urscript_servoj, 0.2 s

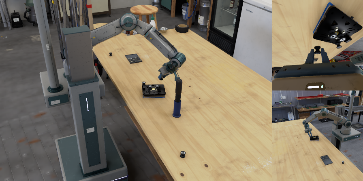R joints 107 59 -24 74 44 87 26, -127 -507 90, 60 14 -78, -19 98 3, 23. Torso joints 495. Base. Camera -1564 210 1006, 79 -30 -54, -36 -93 -1
servoj([1.8720, 1.0278, -0.4151, 1.2961, 0.7700, 1.5186, 0.4570])
rq_move(203)
set_torso([0.495])
set_base([0.000, 0.000, 0.0000])

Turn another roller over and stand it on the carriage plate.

servoj([1.9384, 1.1068, -0.3768, 1.1961, 0.7873, 1.5992, 0.4252])
rq_move(254)
